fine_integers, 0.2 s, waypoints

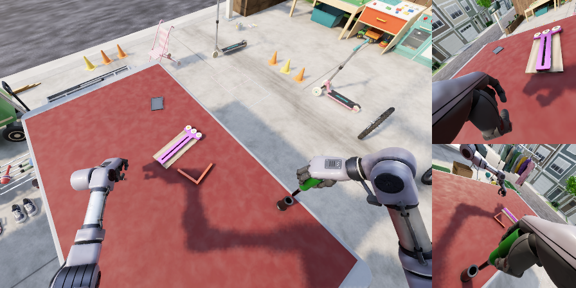R 432 -310 1052, -1 3 -100, 38 93 2, 23, tips 15 27 124, 22 65 126, 5 66 126, -12 43 56, -28 40 51. L 567 437 829, 1 -7 -100, -100 -5 0, 5, tips 15 -32 108, 22 -61 110, 5 -44 74, -11 -40 66, -27 -38 60. Base. Head 0 58. Camera 229 0 1627, 53 0 -85, 0 -100 0
43248,-30961,105247,-6045,-30699,-403,2323,1465,2727,12427,2210,6539,12558,500,6561,12595,-1178,4292,5568,-2767,3983,5097,56727,43749,82851,22433,-21288,889,511,1545,-3208,10826,2213,-6081,10953,500,-4358,7430,-1129,-3993,6619,-2711,-3794,5972,0,0,0,-14,10121

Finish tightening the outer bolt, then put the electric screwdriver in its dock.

42597,-30915,105353,-5822,-30597,-340,938,1864,5621,11396,2108,4968,12040,500,5131,11991,-1156,4206,5629,-2737,3955,5095,56293,48999,82862,23535,-20781,79,546,1552,-3201,10820,2198,-6095,10960,500,-4359,7440,-1131,-3992,6629,-2712,-3794,5981,54,-21,3,13,10125
